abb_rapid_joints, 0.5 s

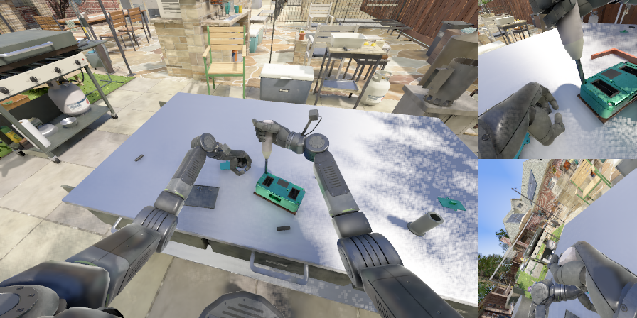R joints 50 1 -25 63 91 -51 31, 603 106 236, -29 96 5, 94 29 -15, 0, tips 37 65 102, 20 35 72, 5 33 72, -9 28 69, -21 28 68. L joints 42 12 -12 67 56 -76 -14, 578 114 26, -25 -43 -87, -87 50 0, 0, tips 18 -36 107, 18 -58 108, 6 -43 74, -10 -40 66, -21 -39 59. Torso joints 265. Base. Head 14 42. Camera 108 20 597, 68 17 -71, 23 -97 -1
T_ROB_R: MoveAbsJ [49.8,0.6,-24.8,62.6,91.4,-50.6,30.8], vmax, fine, tool0;
T_ROB_R: g_MoveTo 0.0;
T_ROB_R: Set_thumb [36.7,65.3,101.8];
T_ROB_R: Set_index [19.6,34.9,71.9];
T_ROB_R: Set_middle [5.4,33.1,71.8];
T_ROB_R: Set_ring [-8.9,28.4,68.8];
T_ROB_R: Set_little [-20.9,27.7,68.1];
T_ROB_L: MoveAbsJ [41.7,12.3,-12.4,66.9,56.3,-76.2,-13.8], vmax, fine, tool0;
T_ROB_L: g_MoveTo 0.1;
T_ROB_L: Set_thumb [17.8,-35.6,106.6];
T_ROB_L: Set_index [18.4,-58.4,107.9];
T_ROB_L: Set_middle [6.2,-43.1,74.4];
T_ROB_L: Set_ring [-9.6,-40.1,65.8];
T_ROB_L: Set_little [-21.2,-39.3,59.4];
Set_torso [265.3];
Set_base [0.0,0.0,0.0];
Set_head [13.5,41.7];

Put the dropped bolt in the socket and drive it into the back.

T_ROB_R: MoveAbsJ [50.6,1.2,-25.8,63.2,90.0,-50.7,33.4], vmax, fine, tool0;
T_ROB_R: Set_thumb [33.7,73.7,96.5];
T_ROB_R: Set_index [21.5,43.9,52.9];
T_ROB_R: Set_middle [4.9,42.7,56.4];
T_ROB_R: Set_ring [-10.1,40.4,51.8];
T_ROB_R: Set_little [-22.0,40.5,46.0];
T_ROB_L: MoveAbsJ [41.6,12.3,-12.4,66.9,56.3,-76.2,-13.8], vmax, fine, tool0;
T_ROB_L: g_MoveTo 0.0;
T_ROB_L: Set_index [18.3,-58.2,107.9];
T_ROB_L: Set_middle [6.2,-43.4,74.5];
T_ROB_L: Set_ring [-9.6,-40.1,66.6];
T_ROB_L: Set_little [-21.3,-39.4,60.0];
Set_base [0.1,-0.1,0.0];
